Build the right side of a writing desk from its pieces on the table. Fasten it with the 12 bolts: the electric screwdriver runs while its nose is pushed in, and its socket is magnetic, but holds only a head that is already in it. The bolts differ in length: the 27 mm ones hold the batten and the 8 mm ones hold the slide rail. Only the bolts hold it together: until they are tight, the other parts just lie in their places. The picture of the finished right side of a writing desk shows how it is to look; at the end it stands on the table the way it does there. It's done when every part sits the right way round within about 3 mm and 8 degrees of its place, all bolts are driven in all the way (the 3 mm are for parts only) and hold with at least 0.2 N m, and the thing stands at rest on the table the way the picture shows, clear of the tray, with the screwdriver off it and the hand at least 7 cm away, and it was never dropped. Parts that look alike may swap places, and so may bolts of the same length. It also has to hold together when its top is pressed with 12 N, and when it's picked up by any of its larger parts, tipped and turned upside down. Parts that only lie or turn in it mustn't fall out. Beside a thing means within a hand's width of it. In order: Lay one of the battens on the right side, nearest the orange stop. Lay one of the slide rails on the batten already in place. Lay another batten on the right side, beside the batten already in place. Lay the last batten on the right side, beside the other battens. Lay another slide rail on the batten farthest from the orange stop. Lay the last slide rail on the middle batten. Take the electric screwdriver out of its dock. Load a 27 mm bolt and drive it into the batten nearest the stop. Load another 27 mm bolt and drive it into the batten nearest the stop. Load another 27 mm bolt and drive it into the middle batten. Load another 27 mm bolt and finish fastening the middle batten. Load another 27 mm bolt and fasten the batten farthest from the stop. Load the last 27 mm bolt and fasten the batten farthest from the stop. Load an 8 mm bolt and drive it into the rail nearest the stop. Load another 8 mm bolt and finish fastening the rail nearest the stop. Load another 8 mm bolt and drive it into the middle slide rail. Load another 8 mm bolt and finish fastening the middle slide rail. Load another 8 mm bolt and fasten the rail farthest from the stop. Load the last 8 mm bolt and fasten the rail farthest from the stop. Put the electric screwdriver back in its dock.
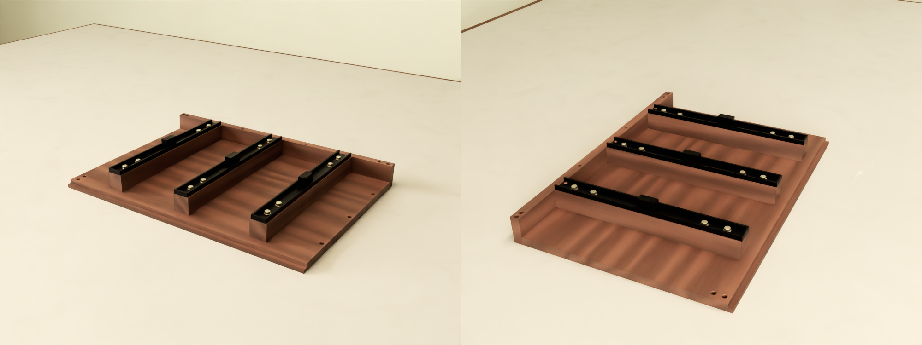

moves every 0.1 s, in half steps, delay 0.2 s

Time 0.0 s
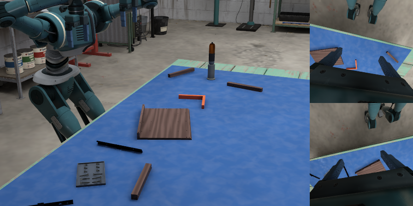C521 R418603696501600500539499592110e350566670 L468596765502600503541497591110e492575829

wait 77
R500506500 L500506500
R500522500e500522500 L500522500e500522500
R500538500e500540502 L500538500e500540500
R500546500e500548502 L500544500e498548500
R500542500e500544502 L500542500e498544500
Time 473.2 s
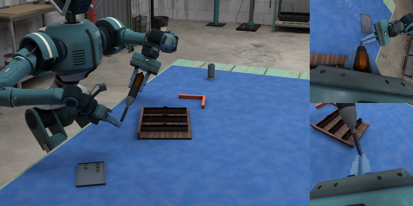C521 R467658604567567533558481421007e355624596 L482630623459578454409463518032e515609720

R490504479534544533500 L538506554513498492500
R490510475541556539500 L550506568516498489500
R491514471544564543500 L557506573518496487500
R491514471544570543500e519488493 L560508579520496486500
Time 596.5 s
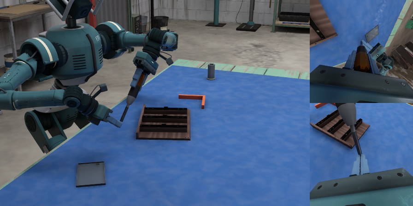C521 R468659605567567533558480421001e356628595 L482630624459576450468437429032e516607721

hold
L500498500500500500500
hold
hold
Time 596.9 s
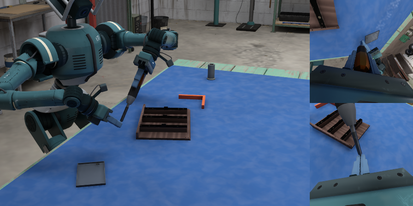C521 R468658605567567533558480421001e356628595 L482630624459576449486440421032e516606721

hold
L500498500497506496500
L502500500484530480500
L502500502471558464500
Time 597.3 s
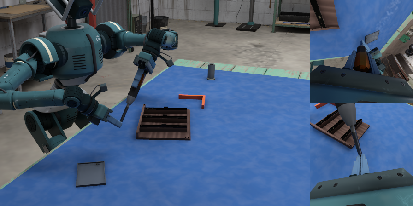C521 R468658605567567533558480421001e356628595 L482630624459576450485440421032e516606721

L502500502464572456500
L500500500461576452500
L498500498463578452500
L498500498463578452500
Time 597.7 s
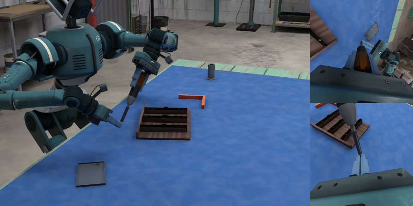C521 R468659605567567533558480421002e356628595 L483630624458577451439436452032e516608721

L500500500463576454500
L502500500466566459500
L502500500484532480500
L500498500500498500500
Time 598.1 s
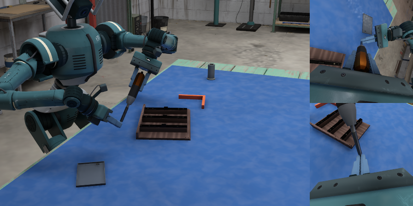C521 R468659605567567533558480421002e356628595 L483630623458578454410460514032e515610719

L500498500505490505500
hold
L500500500500498500500
hold
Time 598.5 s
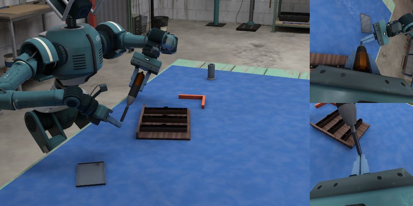C521 R468659605567567533558480421002e356628595 L483630623458578454409462519032e515610719

hold
hold
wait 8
L500498500505492503500
L500498502513472516500
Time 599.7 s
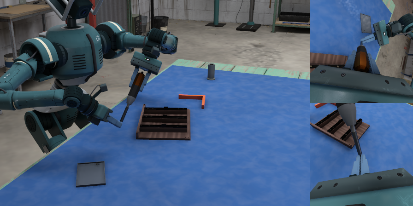C521 R468659605567567533558480421002e356628595 L483630623458578454409462518032e515610719

L502498502523450528500
L502498502531434539500
L502498502537426546500
L500500500537422548500
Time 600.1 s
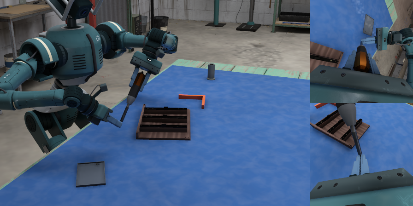C521 R468658605567567533558480421001e356628595 L483630623458577453416447489032e515610720

L498498498537422546500
L495498497536426544500
L497498496527442536500
L498498498509478515500
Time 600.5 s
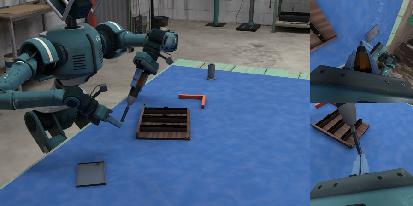C521 R468659605567567533558480421002e356628595 L482630624459577451462436433032e516608721

L500498500495506497500
L500498500495508495500
hold
hold
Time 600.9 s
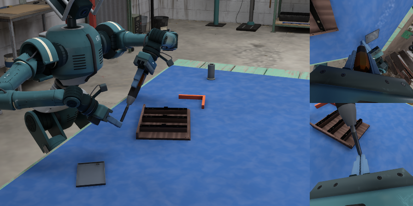C521 R468658605567567533558480421002e356628595 L482630624459576450477438425032e516607721

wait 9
L500500500498500498500
L500500500492516489500
L502498502482536477500
L504498501472554466500
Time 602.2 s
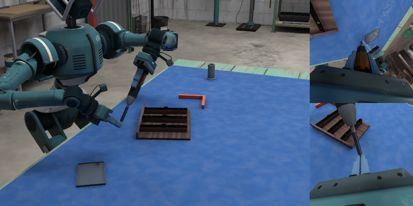C521 R468659605567567533558480421002e356628595 L482630624459576450474438426032e516607721

L504498501466570457500
L502498500463576452500
L500500500461578450500
L500500500461576452500
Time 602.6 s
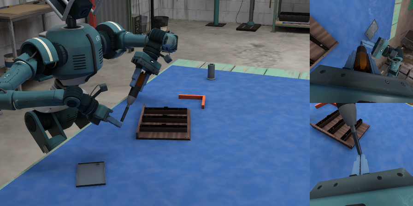C521 R468658605567567533558480421002e356628595 L483630624458577452430439463032e515609720

L500500500464572456500
L500500498479542473500
L500498498497504496500
L500498500503490506500
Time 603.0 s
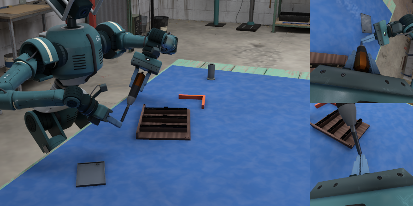C521 R468659605567567533558480421001e356628595 L483630623458579454409464522032e515610719

hold
hold
hold
hold
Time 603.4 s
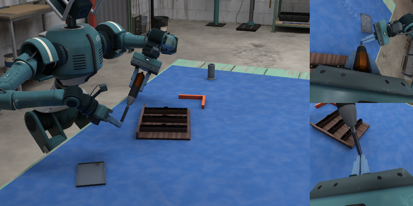C521 R468658605567567533558480421002e356628595 L483630623458578454409463519032e515611719

R500500500500498500515
R500502500500498500507
hold
R500500500
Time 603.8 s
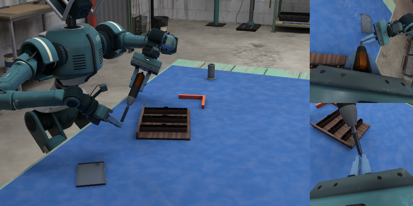C521 R468658605567567533559480422010e356628595 L483630623458578454409463518032e515611719

hold
hold
hold
hold
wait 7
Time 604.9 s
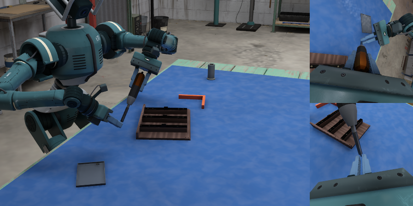C521 R468659605567567533559480422007e356628595 L483630623459578454409463518032e515610719

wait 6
R498498500
R496496499
R493494497500502500500 L502498502
R489490494503506504500 L507498503502500500500
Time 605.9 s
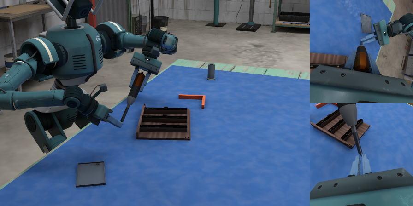C521 R468658605567567533559480422007e356628595 L483630623459578454409463518032e515610719

R486490488510514510500 L519500507508498497500
R487496484522528519500 L541502515515498491500
R486506480531542529500 L565506523520496486500
R488512478539554538500 L584510528525494481500
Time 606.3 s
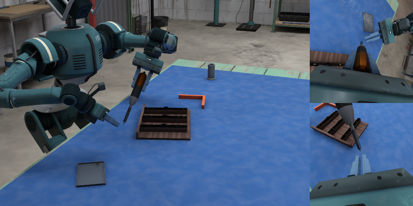C521 R465657603566569532553488416007e354626595 L486631624461581457408464516032e515610719

R490514477544562543500 L595510532530494476500
R490514477542568543500 L598508536532494476500
R488516478540572542500 L598508538532494476500
R488514476539574540500 L594506538531494478500
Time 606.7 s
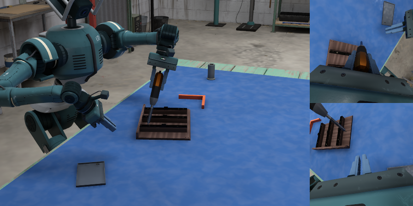C521 R463660598557578528511526404007e356625595 L505633630475593474403476506032e513603718

R490516475537576540500 L587504536529494479500
R490514475533576539500e521490494 L570508526523496482500
R490514475531578537500 L550512520516498487500
R490514477526580534500 L526514510
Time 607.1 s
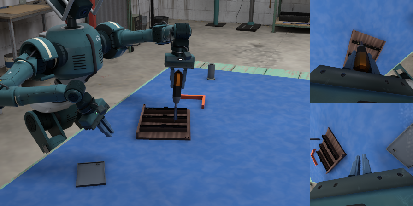C521 R460663592545586523450546427007e360624594 L525634638492600496400491498032e509597713

R490514477524582532500 L511512504504500497500
R490514477522584533500 L504508501
R488514476520584531500 L500504500
R488512476515586530500
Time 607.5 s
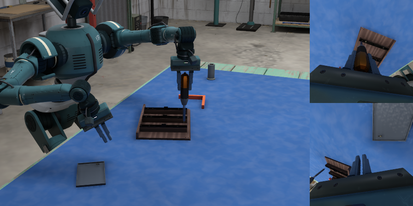C521 R457667587534593517409537481007e364623592 L530637640496600502400496497032e507597710

R488512476513586528500
R490514477511588527500
R490514477506590523500e524492498
R490512477502590522500
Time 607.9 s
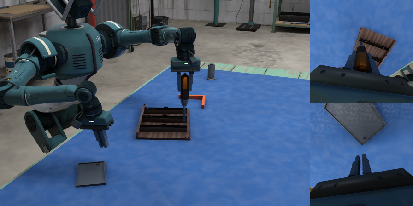C521 R454670582521597511412514546007e370623592 L530638640496600502400496497032e507598710

R490512477499586520500
R491516481499576518500
R493516483498560514500
R496514490499538508500
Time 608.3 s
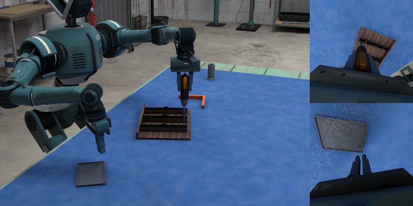C521 R452672578508600503458501591007e375622591 L530638640496600502400496497032e507597710

R497514496499520504500
R500512498
R500508500
hold
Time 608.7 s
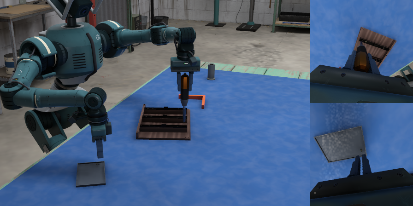C521 R451676576502600501483500599007e378623592 L530638640496600502400496497032e507597710

hold
hold
hold
hold
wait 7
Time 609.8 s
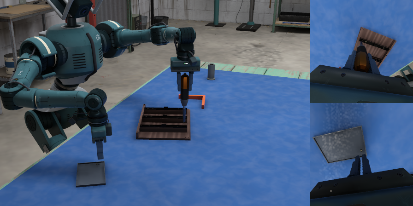C521 R451676576502600501482500598007e378623592 L530638640496600502400496497032e507597710

hold
hold
hold
hold
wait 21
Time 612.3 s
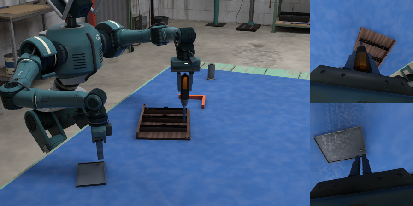C521 R451676576502600501482500598007e378623592 L530638640496600502400496497032e507597710

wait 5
R500502500
R498510500 L498500498
R496518501 L495504495
R496524501502500502500 L495508493
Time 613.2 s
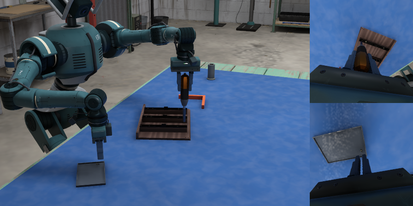C521 R451677576502600501482500598007e378623592 L530638640496600502400496497032e507597710

R498524502 L495508495
R500520502500500500500 L498508498
R500512500 L498506500
R502504500 L498504500
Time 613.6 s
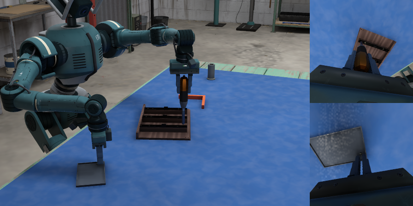C521 R451682577502600502482499598007e378625592 L529640639496600502400496497032e506598709

R502504500 L500502500
R502506500 L500502500
L500502498
R502508500
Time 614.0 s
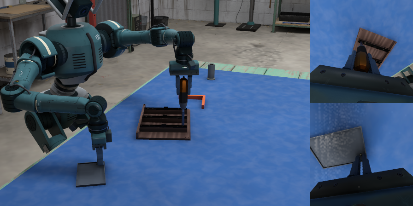C521 R451683577502600501482499598008e378625592 L529641639496600502400496497032e507599709

hold
hold
hold
R504508499
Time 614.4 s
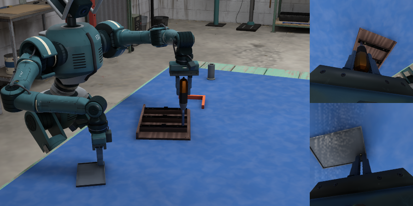C521 R451683577502600501482499598008e378626592 L529642639496600502400496497032e507599709

hold
hold
hold
R502506500
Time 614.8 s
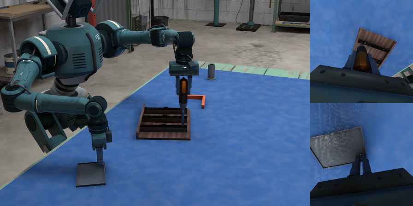C521 R451683577501600502482499598008e378626592 L529642639496600502400496497032e507599709

R502504500
R500500498
R500496498
R500498498
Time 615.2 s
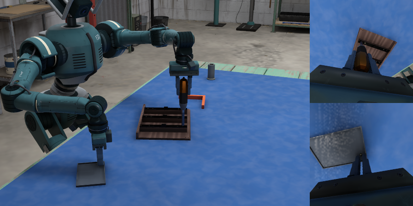C521 R451683577501600502482499598008e378626592 L529642639496600502400496497032e507599709

R500500498
R500502500
R500502500
R502502500
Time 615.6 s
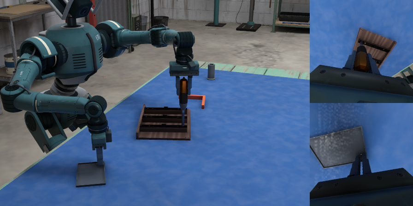C521 R451683576502600501482499598007e378625592 L529642639496600502400496497032e507599709

R502502500
R502502500
R500504500
R500504500
